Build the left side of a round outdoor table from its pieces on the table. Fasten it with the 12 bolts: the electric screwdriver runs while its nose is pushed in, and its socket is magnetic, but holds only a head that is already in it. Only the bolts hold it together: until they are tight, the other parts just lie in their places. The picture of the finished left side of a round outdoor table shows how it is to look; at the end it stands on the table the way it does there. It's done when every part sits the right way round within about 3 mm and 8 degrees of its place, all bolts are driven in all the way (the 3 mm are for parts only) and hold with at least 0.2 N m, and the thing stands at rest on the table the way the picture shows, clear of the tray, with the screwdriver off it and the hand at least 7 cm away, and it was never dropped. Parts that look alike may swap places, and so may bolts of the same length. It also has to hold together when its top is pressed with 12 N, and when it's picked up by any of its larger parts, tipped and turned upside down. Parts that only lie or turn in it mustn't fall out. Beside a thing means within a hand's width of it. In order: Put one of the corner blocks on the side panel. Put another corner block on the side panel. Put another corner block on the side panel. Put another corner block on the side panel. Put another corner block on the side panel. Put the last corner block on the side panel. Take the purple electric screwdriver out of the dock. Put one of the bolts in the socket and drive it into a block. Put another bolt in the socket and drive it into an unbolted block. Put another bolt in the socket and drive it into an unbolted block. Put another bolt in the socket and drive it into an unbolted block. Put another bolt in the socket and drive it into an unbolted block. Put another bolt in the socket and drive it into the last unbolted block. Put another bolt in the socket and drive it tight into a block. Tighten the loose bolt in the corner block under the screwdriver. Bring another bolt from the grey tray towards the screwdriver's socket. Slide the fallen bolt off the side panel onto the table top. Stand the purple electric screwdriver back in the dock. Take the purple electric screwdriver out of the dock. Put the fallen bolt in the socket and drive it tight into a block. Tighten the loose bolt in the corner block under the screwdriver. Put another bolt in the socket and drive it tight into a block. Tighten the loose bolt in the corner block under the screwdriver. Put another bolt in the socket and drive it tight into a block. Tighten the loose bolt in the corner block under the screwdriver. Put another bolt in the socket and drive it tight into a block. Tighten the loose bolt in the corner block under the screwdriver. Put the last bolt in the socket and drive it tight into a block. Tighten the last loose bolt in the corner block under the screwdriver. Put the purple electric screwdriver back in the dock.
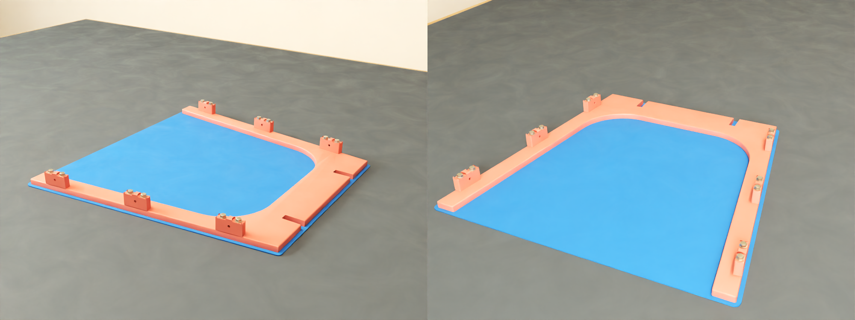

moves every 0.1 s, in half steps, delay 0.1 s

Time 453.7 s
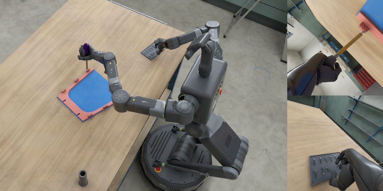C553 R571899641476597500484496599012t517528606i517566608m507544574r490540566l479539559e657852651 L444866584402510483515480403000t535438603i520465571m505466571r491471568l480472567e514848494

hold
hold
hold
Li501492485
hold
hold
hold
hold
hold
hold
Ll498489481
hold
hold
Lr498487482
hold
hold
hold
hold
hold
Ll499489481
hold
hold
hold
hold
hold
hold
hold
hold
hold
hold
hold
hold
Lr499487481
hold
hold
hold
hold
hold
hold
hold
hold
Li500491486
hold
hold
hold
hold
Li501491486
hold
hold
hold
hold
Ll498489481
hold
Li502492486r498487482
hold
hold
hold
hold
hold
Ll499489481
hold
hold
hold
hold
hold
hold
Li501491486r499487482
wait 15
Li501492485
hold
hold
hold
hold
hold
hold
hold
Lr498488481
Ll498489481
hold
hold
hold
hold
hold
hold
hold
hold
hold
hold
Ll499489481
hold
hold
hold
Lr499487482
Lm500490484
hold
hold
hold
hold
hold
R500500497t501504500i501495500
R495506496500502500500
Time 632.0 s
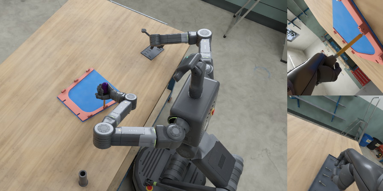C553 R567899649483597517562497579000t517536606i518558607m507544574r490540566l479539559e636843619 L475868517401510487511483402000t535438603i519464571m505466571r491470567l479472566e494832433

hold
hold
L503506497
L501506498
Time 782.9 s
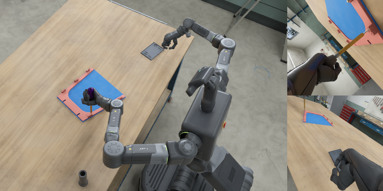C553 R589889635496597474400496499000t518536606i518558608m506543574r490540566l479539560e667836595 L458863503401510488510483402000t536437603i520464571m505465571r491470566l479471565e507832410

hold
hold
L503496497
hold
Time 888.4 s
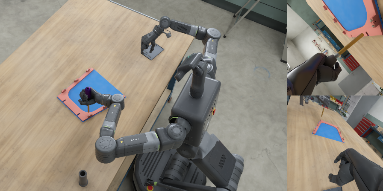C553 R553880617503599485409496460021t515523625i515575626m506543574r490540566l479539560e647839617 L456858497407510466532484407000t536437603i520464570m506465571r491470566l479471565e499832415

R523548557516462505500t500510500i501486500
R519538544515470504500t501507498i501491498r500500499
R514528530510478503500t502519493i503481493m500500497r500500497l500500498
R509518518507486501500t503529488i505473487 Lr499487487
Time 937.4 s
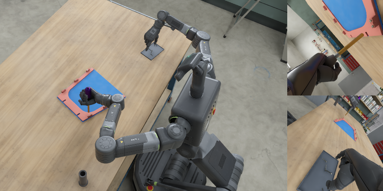C553 R561895645500600500433500425048t515506622i515593626m506544574r490540566l478539560e635847618 L456859497407510466532483407000t536437603i520464570m505465571r491470566l479471565e499832415

R484472443499560502500t501509489i501489484
R484470441499564502500t501512495i501490489
R486470442499564502500t501510498i502490493
R486470442499566502500t501512499i501491498
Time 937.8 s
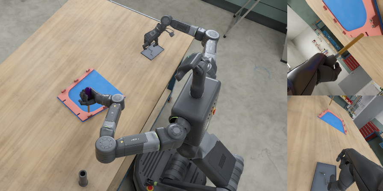C553 R559891636501600499413500451030t516517608i516579611m506544574r490540566l478539560e648841616 L456859497407510466532483407000t536437603i520465570m505465571r491470566l479471565e499832415

R486468442500566503500t501507500i502489500
R486468442500566500500i500495500
R486470445500564500500t500502500i500495500 Lr498487487
R486476450499566502500t499494499i500497499m500500499
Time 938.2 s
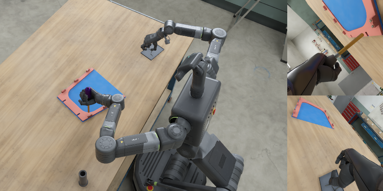C553 R555885624501600499400501499011t517529607i518566608m506544574r490540566l478539560e656835614 L456859497407510466532483407000t536437603i520465570m505465571r491470566l479471565e499832415

R490482458499566504500t499497499i501494498m500500497r500500498l501500498 Li501491487
R496488471499566504500t500501498i501492497m500500497r500500497
R503496484498566506500m500500497l501500497
R510506498496566507500t501505499m500500497r500500497
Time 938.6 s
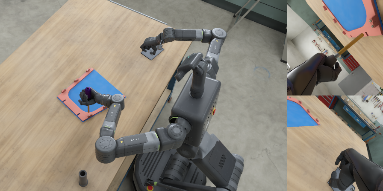C553 R553882616500600499407500537012t517526606i518562607m506543572r490540565l479539559e655836615 L456859497407510466532483407000t536437603i520464570m505465571r491470566l479471565e499832415

R517514511498564509500t500498501i499505502m500500499r500500499l501500500
R521520522498564509500t500500502m500500502r500500502l500500502 Lm501490483l500489483
R526524529497564510500m500501503r500500502
R526526531498564512500m500500502r500500502e493504502
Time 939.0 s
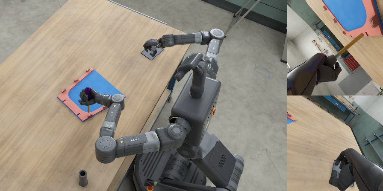C553 R556884618493600499437497577009t517529606i518562607m506543570r490540563l479539557e653838615 L456859497407510466532483407000t536437603i520464570m505465571r491470566l479471565e499832415

R527528533498564512500m500500502r500500502l500500502
R526528534498564512500m500500502
R527530533498564512500m500500502
R525528533498564512500
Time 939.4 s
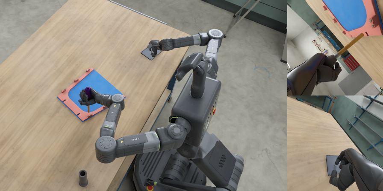C553 R560889624486599501471495595008t517530607i518564607m506543573r490540565l479539559e652839616 L456858497407510466532484407000t536437603i520464570m506465571r491470566l479471565e499832415

R524528530500562510500 Lm500490483
R521524528498556509500
R518520522499546507500
R513514516498534506500
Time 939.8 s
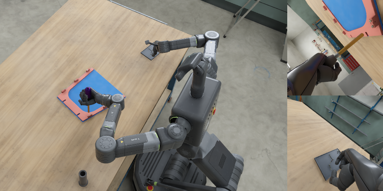C553 R565896631481598507514495599008t517530607i518564607m506543574r490540566l479539560e648844616 L456859497407510466532483407000t536437603i520464570m506465571r491470566l479471565e499832415

R510508510499524504500
R506504505500516503500
R503502503502510501500
R502500501500506500500
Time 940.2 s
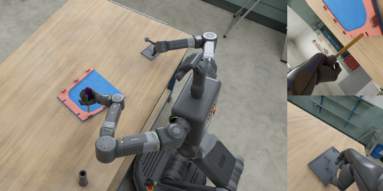C553 R567899635479597511537497593008t517530607i518564607m506543574r490540566l479539560e646846616 L456859497407510466532483407000t536437603i520464570m506465571r491470566l479471565e499832415

R503498500
hold
hold
Li502491487
hold
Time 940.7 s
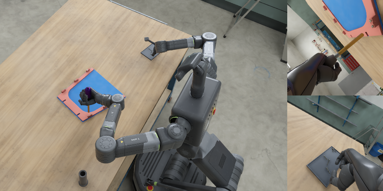C553 R568899636479597511539497592008t517530607i518564607m506543574r490540566l479539560e645846616 L456859497407510466532483407000t536437603i520464570m505465571r491470566l479471565e499832415

hold
hold
Lr499487487
hold
Li501491487m500490483
hold
hold
Ll499490484
hold
hold
hold
hold
hold
Lr498487487l500490483
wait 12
Lm500490484
hold
hold
hold
hold
hold
hold
hold
hold
Li501491488
hold
hold
R496502499
R490510500 Lm500491483
R487516500
R486518501502498501500
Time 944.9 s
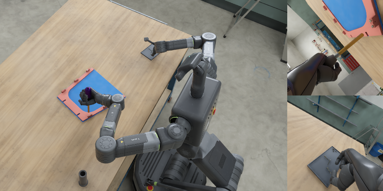C553 R567900636479597512539497592008t517530607i518564607m506543574r490540566l479539560e644847616 L456859497407510466532483407000t536437603i520464571m505465571r491470566l479471565e499832415

R489514501 Li501491487
R493508499
R496504499 Ll501490483
R498502499
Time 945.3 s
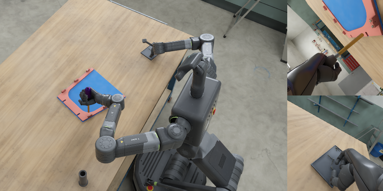C553 R564903636479597512538497592008t517530607i518564607m506543574r490540566l479539560e642850616 L456859497407510466532483407000t536437603i520464571m505465571r491470566l479471565e499832415

R501504498
R501506498
R501508498
R501510498
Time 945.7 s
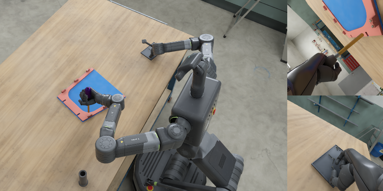C553 R564905636479597512538497592008t517530607i518564607m506543574r490540566l479539560e642850616 L456859497407510466532483407000t536437603i520464571m505465571r491470566l479471565e499832415

R501510498
R501510498e496498502 Ll500490483
R501510498
R501512498
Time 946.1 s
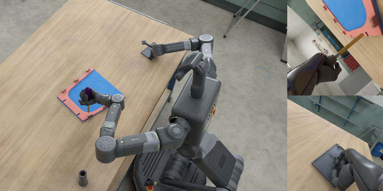C553 R564907636479597512538497592008t517530607i518564607m506543574r490540566l479539560e642851616 L456859497407510466532483407000t536437603i520464571m505465571r491470566l479471565e499832415

R501514498
Rt500502500i500499500
R501516498l500500499
Rt501504499i501496499m500500498r500500498l500500498 Ll499490483
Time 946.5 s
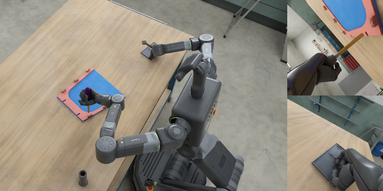C553 R564907636478597511538498592008t517531606i518564607m506543574r490540566l479539560e642850616 L456859497407510466532484407000t536437603i520464571m505465571r491470566l479471565e499832415

Rt501506498i501494498m500500497r500500497l500500497
R503514500t501507498m500500497r500500497l501500497
Ri500496498m500500497r500500497 Lr499487486
Ri500498500m500500497r500500497l501501498
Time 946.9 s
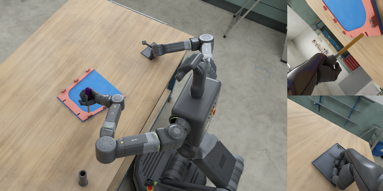C553 R564908636478597511538498592000t518536603i519558605m506543571r490540563l479539557e642850616 L456859497407510466532484407000t536437603i520464571m505465571r491470566l478471565e499832415

Rt500501501m500500497l500500498
Rt500501501i500498500m500500497r500500497l500500498
Rt500502501m500500497l500500498
Ri500498501m500500497r500501497l500501498 Ll500490482
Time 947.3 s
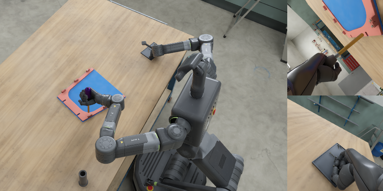C553 R564908636478597512538497592000t519539603i519556605m506543568r490540560l479540555e641851616 L456859497407510466532484407000t536437603i520464571m505465571r491470566l478471565e499832415

Ri500498501m500500497l500501498
Rt499501501m500501498r500501498l500501498 Li502492487
Rt499502501m500501498r500501498 Lr498487487
Ri500498500l500501499
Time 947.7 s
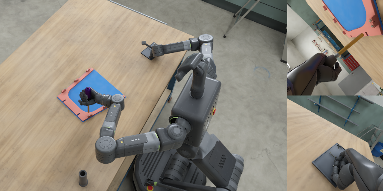C553 R564908636478597512538497592000t519540603i519555605m506544564r490541558l479541552e641851616 L456859497407510466532484407000t536437603i520464570m505465571r491470566l479471565e499832415

Rm500501499r500501499l500501499 Lm501491483
Rr500502499
Ri500498500
Rt499501501
Ri500499501
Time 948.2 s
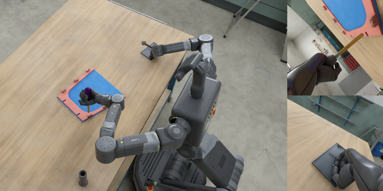C553 R564908636478597512538497592000t519541603i519555605m506545563r490543556l478542551e641851616 L456859497407510466532484407000t536437603i520464570m506465571r491470566l479471565e499832415

Rt499500501m500500501r499500501
Rl500500501 Li501491487
Rt500500501r500500501 Lm500491483
Rt500499500i500501500m500500499r501500499l500500499
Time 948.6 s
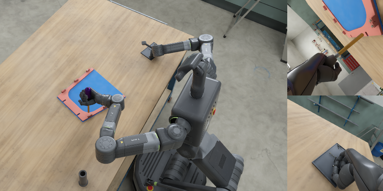C553 R564908636478597512538497592000t519541604i519554606m506545563r490543556l478542551e641851616 L456859497407510466532484407000t536437603i520464570m506465571r491470566l479471565e499832415

Ri500502500m500500499l500500499
Rt500498500r500500499
hold
Ll500489483
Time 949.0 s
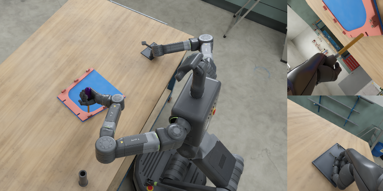C553 R564908636478597512538497592000t519541602i519555604m506545563r491543556l478542550e641851616 L456859497407510466532484407000t536437603i520464570m506465571r491470566l479471565e499832415

hold
Rt499495504i499504504m500499512r500497510l501497509
Rt499498503i499502503m500499511l501497508
Rt499500502i499499502m500499506r500499505l501499505 Lr499487488
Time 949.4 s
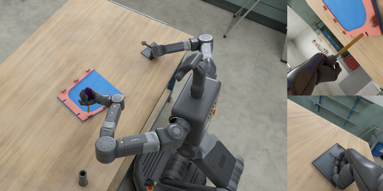C553 R564908636478597512538497592000t519540602i519555604m506544564r490542557l478541552e641851616 L456859497407510466532484407000t536437603i520464570m506465571r491470566l479471565e499832415

Rt499502501i500498501m500500497r500501497l501501498
Ri500498500m500500497r500500497
Rt500505499i501496499m500500497r500500497 Lm500491482
Rt500506498i501495498m500500497r500500497l500500498
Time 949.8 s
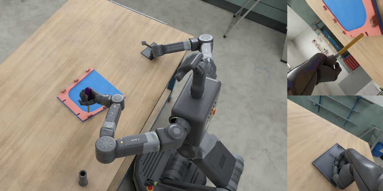C553 R564908637478597512538497592000t518541603i519554605m507543569r490541561l479540555e641851616 L456859497407510466532484407000t536437603i520464570m506465571r491470566l479471565e499832415

Rt501511495i502490495l500500498
Rt501513493i502488493m500500497l500500498
Rt502514492i503487492m500500497r499501498l500501498
Lr498487487
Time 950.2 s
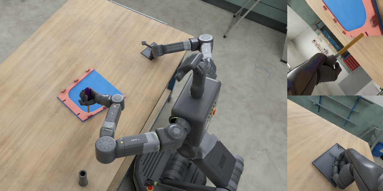C553 R564908636478597512538497592000t518541604i519554605m507544566r491541558l479540553e641851616 L456859497407510466532484407000t536437603i520464570m505465571r491470566l479471565e499832415

Rt502514492m500501498
Rr500501499l500501499
Li501492487
Rm500501499r500501499
Rr500501499
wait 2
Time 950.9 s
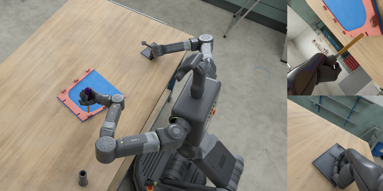C553 R564908636478597512538497592000t519541604i519554605m507545563r490542556l478542551e641851616 L456859497407510466532484407000t536437603i520464570m505465571r491470566l479471565e499832415

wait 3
Lm500491483
R503502500
R504496498
R504488498
R503480497t502514491i503487492
R501474498
R501476498
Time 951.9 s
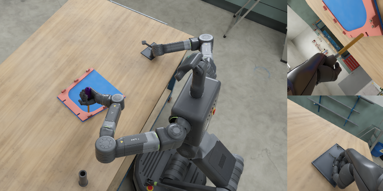C553 R564907636479597512538497592000t518542604i519554606m507545562r490543556l478542551e642850616 L456859497407510466532483407000t536437603i520464570m505465571r491470566l479471565e499832415

R501484498
R500492497
hold
hold
